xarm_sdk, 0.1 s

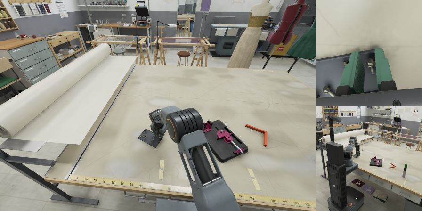R 559 208 795, 8 -13 -99, -42 -90 8, 19. Base. Camera 25 174 1502, 76 7 -64, 9 -100 0
arm.set_servo_cartesian([559.1, 207.5, 794.9, 175.1, -7.3, -24.6])
arm.set_gripper_position(175)
base.move(0.0, 0.0, 0.0)

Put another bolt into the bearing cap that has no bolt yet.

arm.set_servo_cartesian([558.2, 206.5, 783.8, 175.2, -7.5, -24.0])
